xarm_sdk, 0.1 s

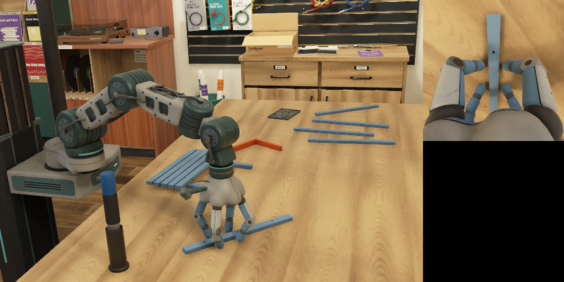R 670 -275 778, -1 0 -100, 0 100 0, 58, tips 0 -39 157, 38 0 158, 0 38 157, -38 0 157. Base. Camera 1007 -1332 1400, -30 90 -32, 95 30 -5
arm.set_servo_cartesian([670.5, -274.9, 777.7, 180.0, -0.3, -179.8])
arm.set_gripper_position(307)
arm.move_thumb(0.0, -38.6, 157.5)
arm.move_index(38.5, 0.0, 157.7)
arm.move_middle(0.0, 38.3, 157.4)
arm.move_ring(-38.4, 0.0, 157.1)
base.move(0.0, 0.0, 0.0)

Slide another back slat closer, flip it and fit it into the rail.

arm.set_servo_cartesian([670.5, -274.9, 780.6, 180.0, -0.3, -179.8])
arm.set_gripper_position(311)
arm.move_thumb(0.0, -38.4, 157.5)
arm.move_index(38.8, 0.0, 157.7)
arm.move_middle(0.0, 38.5, 157.8)
arm.move_ring(-38.2, 0.0, 157.4)
base.move(0.0, 0.1, 0.0)
